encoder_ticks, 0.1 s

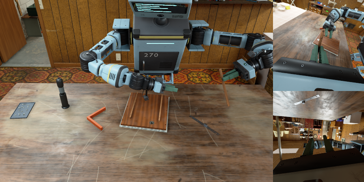R joints 112 34 -94 100 -29 32 88, 481 55 959, -13 95 -28, -94 -21 -27, 32. L joints 124 71 -88 92 -29 66 -70, 531 285 1058, 13 -90 -42, -99 -15 1, 6. Torso joints 369. Base. Camera 1426 -128 1587, -83 -1 -56, -2 100 0
3321,2431,982,3186,1720,2410,3050,32,3458,2850,1050,3092,1721,2801,1251,6,369,0,0,2048

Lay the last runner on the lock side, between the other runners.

3326,2432,982,3189,1720,2409,3053,32,3419,2889,1048,3203,1828,2689,1140,0,367,0,0,2048
